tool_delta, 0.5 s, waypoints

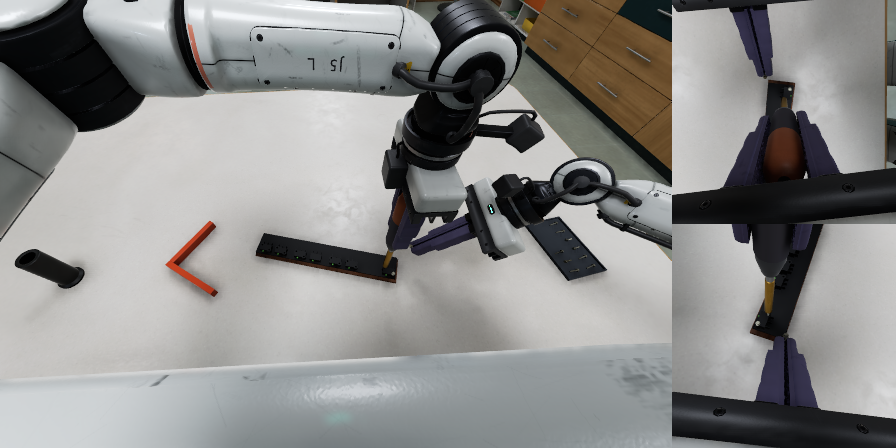R 168 454 248, -64 77 2, 1 -2 100, 2. L 103 352 222, 0 100 0, 5 0 -100, 32. Base. Camera 520, 0 83 56, 100 0 0

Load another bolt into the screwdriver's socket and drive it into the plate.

R529495555500510504498 L500500499500500500490 B500500500
